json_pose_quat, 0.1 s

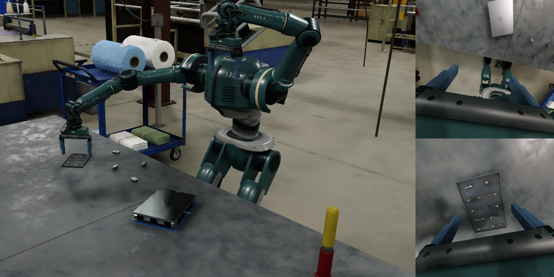R 547 -475 44, 0 0 -100, 66 -75 0, 110. L 350 225 508, 0 0 -100, 0 -100 0, 110. Base. Camera 1499 1239 816, -68 -64 -34, -69 72 3
{"right": {"position": [0.547, -0.475, 0.044], "rotation": [0.000, 0.935, 0.356, -0.001], "gripper": 0.110}, "left": {"position": [0.350, 0.225, 0.508], "rotation": [0.000, -1.000, 0.000, 0.001], "gripper": 0.110}, "base": [0.000, 0.000, 0.000]}

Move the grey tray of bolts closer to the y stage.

{"right": {"position": [0.547, -0.475, 0.034]}}
